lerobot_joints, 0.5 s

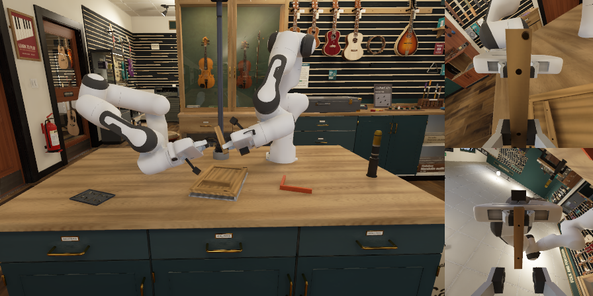R joints -62 75 69 137 64 48 -10, 480 -70 209, 0 94 34, -87 17 -47, 32. L joints -3 15 28 134 95 53 -175, 501 15 201, -1 -93 -36, -87 18 -45, 15. Camera 1476 -19 463, -97 2 -26, 2 100 -1
{"right_j1.pos": -61.8, "right_j2.pos": 74.6, "right_j3.pos": 68.7, "right_j4.pos": 137.3, "right_j5.pos": 64.1, "right_j6.pos": 48.3, "right_j7.pos": -10.0, "right_grip.pos": 40, "left_j1.pos": -3.1, "left_j2.pos": 15.3, "left_j3.pos": 28.4, "left_j4.pos": 133.8, "left_j5.pos": 95.3, "left_j6.pos": 53.5, "left_j7.pos": -175.2, "left_grip.pos": 19}

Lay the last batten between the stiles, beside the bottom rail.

{"right_j1.pos": -61.8, "right_j2.pos": 74.6, "right_j3.pos": 68.7, "right_j4.pos": 137.3, "right_j5.pos": 64.1, "right_j6.pos": 48.3, "right_j7.pos": -10.0, "right_grip.pos": 40, "left_j1.pos": -2.9, "left_j2.pos": 15.9, "left_j3.pos": 28.8, "left_j4.pos": 133.6, "left_j5.pos": 96.9, "left_j6.pos": 53.9, "left_j7.pos": -177.2, "left_grip.pos": 0}
